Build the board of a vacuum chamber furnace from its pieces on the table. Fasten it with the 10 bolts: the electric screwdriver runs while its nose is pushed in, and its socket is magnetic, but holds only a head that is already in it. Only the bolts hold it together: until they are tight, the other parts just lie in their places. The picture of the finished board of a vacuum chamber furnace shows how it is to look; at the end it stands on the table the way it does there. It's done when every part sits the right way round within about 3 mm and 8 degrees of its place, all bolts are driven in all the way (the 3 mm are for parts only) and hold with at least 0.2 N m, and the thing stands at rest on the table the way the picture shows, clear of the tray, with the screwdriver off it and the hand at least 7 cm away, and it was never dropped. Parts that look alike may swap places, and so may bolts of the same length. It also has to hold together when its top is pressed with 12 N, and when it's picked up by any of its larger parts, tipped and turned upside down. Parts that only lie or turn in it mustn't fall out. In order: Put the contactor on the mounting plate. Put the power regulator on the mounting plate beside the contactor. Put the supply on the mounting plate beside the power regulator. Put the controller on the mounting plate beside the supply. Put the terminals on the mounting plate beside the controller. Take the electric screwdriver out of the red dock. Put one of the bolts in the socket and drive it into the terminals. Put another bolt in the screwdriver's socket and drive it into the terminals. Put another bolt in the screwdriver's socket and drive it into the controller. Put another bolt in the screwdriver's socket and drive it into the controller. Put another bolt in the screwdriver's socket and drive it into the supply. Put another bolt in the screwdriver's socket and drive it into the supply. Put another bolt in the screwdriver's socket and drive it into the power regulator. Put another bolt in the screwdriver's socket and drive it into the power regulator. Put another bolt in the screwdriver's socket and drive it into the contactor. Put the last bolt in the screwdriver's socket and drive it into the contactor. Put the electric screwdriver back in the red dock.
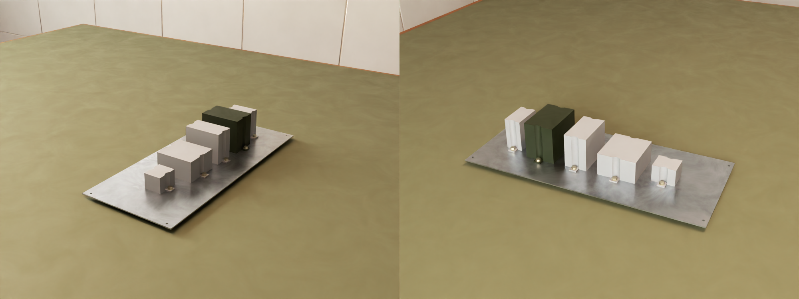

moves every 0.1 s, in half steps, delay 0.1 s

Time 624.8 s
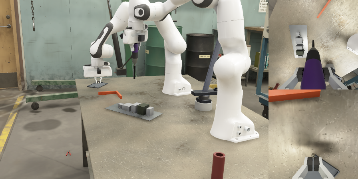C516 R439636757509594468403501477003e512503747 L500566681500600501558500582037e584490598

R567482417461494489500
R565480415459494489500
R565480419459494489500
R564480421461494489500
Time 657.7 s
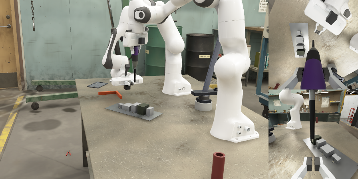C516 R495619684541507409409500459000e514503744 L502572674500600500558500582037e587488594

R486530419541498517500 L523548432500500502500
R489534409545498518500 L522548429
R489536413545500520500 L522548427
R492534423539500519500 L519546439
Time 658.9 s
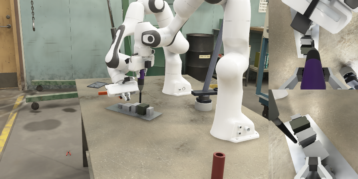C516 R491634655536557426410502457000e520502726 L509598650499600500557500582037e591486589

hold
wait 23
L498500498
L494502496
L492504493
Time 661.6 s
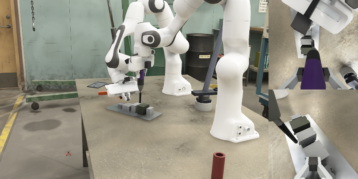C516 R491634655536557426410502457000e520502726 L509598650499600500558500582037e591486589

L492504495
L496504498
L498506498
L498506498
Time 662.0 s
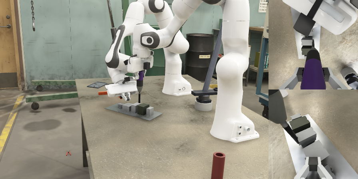C516 R491634655536557426410502457000e520502726 L508600649500600500558500582037e590487589

L498506498
L500504500
L500504500
L502504500
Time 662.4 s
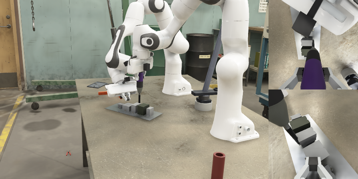C516 R491634655536557426410502457000e520502726 L508602649500600500558500582037e589487590

L502506500
L500506500
L500504500498500500500
hold
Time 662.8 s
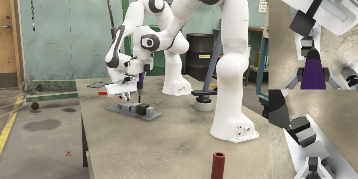C516 R491634655536557426410502457000e520502726 L508602649500600500557500582037e588487590

hold
hold
hold
hold
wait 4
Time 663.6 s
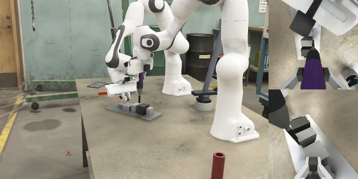C516 R491634655536557426410502457000e520502726 L508602649500600500557500582037e588487590

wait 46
L502506498
R500504500
R500508500 L500508500
R500512500
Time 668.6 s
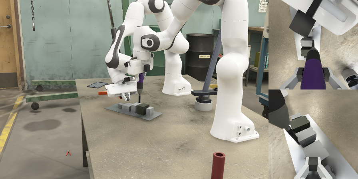C516 R491634655536557426410502457000e520502726 L508603649500600500557500582037e588487590

R500512500
R500508500 L502506498
R500504498
R500504498 L502508498
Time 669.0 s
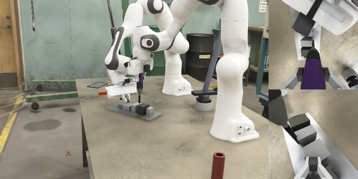C516 R491636655536557426410502457000e518504725 L508603649499600500557500582037e588487590

R502506500
R502506500
hold
R500506500 L502506498
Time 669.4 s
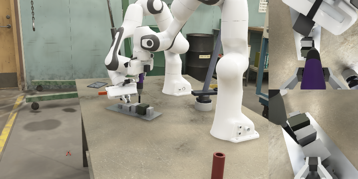C516 R492637655536557426410502457000e518504725 L508603649499600500557500582037e588487590

hold
hold
R502506502 L502508498
hold
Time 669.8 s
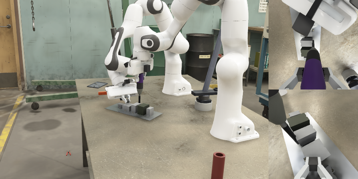C516 R491637655536557426410502457000e518504725 L508603649499600500557501582037e588487590

hold
hold
L502508498
hold
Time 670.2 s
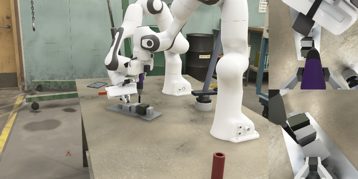C516 R491637655536557426410502457000e518504725 L508603649499600500557501582037e588487590

hold
L500508498
hold
hold
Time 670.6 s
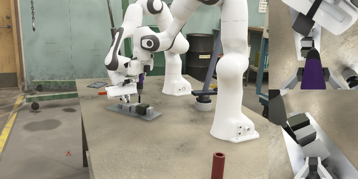C516 R491637655536557426410502457000e518504725 L508603649500600500557500582037e588487591

L502508498
hold
hold
hold
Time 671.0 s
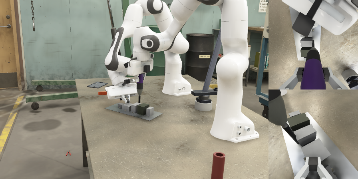C516 R491637655536557426410502457000e518504725 L508603649499600500557500582037e588488591

hold
hold
hold
hold
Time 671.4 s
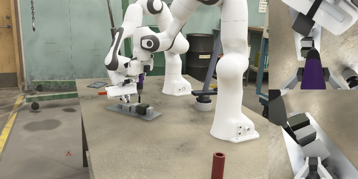C516 R491637655536557426410502457000e518504725 L508604649499600500557500582037e588488591

hold
hold
hold
hold
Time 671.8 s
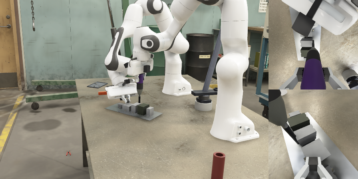C516 R491637655536557426410502457000e518504725 L508604649499600500557500582037e588488591

hold
L502506498
hold
L502508498
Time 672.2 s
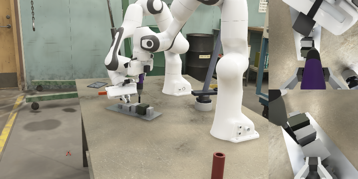C516 R491637655536557426410502457000e518504725 L508604649499600500557500582037e588488591

hold
L502508498
hold
L502508498
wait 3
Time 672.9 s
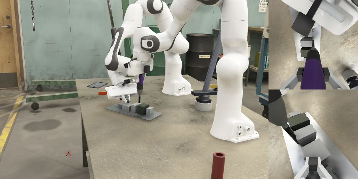C516 R491637655536557426410502457000e518504725 L508604649499600500557500582037e588488591

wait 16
L502504498
L504498498
L504492498
L502488498
L500482500
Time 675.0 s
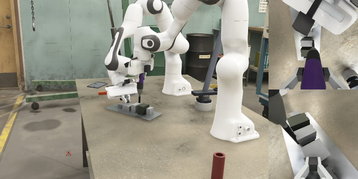C516 R491637655536557426410502457000e518504725 L509603649499600500557501582037e589487590

L500480500
R502502500 L500478500
R504496500 L500472500
R499490508502500500500 L500462500
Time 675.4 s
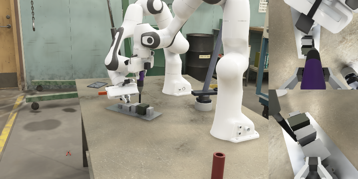C516 R492637655536557426410502457000e518504725 L509598649500600500557501582037e591486589

R490486519 L500456500
R477488538506502502500 L500458502
R467490558512502505500 L502464504
R458492575515502507500 L502476504
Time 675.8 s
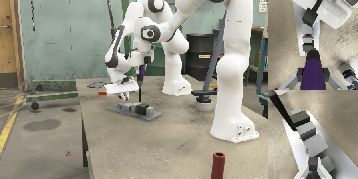C516 R488634663534561429409502458000e521501728 L509590649499600499557501582037e595485587

R451496586517502507500
R450500594519502508500
R448504596521504510500
R446506596521504510500
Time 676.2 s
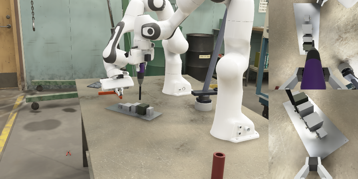C516 R477634683529573437408502461000e523498733 L509589649499600499557501582037e595485586

R446508596521502510500
R446506594523502510500
R445506592523504510500
R445506592521504510500
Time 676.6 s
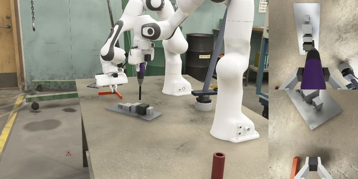C516 R464635706521585451407502463000e522497737 L509589650499600499557501582037e595485586

R445506592521502508500
R445504592523502508500
R444502594523504510500
R446502598521504510500
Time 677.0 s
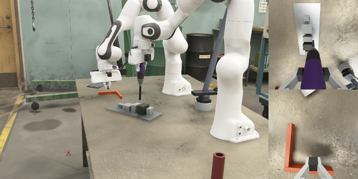C516 R452636727515592465406502466000e520499740 L509589650499600499557501582037e595485586

R446502600521504508514e484512501
R446504600523504508509
R448504598523502508500
R446504598523502508500
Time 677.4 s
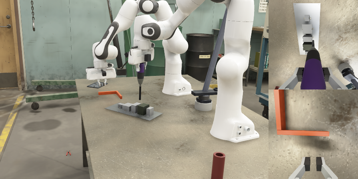C516 R441637749510598480405503468008e516502741 L509589650499600499557501582037e595485586

R444506598523504508500
R444506594521504508500
R448506594521502508500
R455508583519502508500
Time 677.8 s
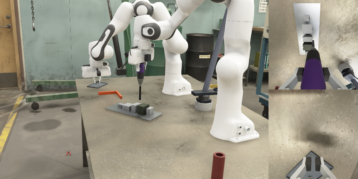C516 R430638769505600496405503470008e509507742 L509589649499600499557501582037e595485586

R465514567517502507500
R474516544512502505500
R488518523506500502500
R495514508504500502500
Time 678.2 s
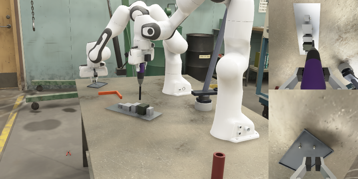C516 R425640778502600502404503472008e504512742 L509589650499600499557501582037e595485586

hold
hold
hold
hold
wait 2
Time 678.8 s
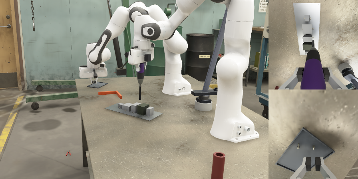C516 R425641778502600503404502472008e504513742 L509589650499600499557501582037e595485586

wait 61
L497488512
L492476525
R498506500500496500500 L488464545
R498514500500494500500 L483454559502500500500
R500518500500492500500 L481446565
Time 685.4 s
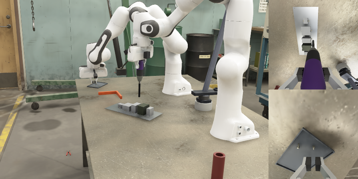C516 R425643778502600503405503469008e503514742 L507582658500600500557501582037e593486589

R498516500500494500500 L479440565
R498514500500496500500 L481442569
R500512500 L482444571
R500508500 L485454563
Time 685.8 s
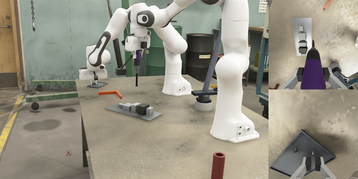C516 R425646778502600503406503466008e502516743 L503571671500600500557500582037e588488594

R500506500 L486466553502500502500
L489482535
R500504500 L495494518
L498500506
